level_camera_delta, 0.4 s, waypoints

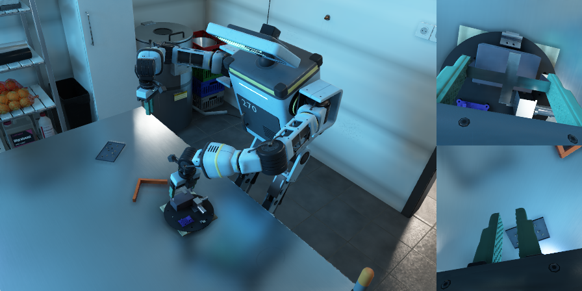R -262 822 1334, 0 100 -1, -35 0 -94, 17. L -97 1019 1046, -16 97 21, 80 0 60, 89. Base. Camera 1113, 3 60 80, 100 -5 0

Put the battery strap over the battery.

L500505498499501501495
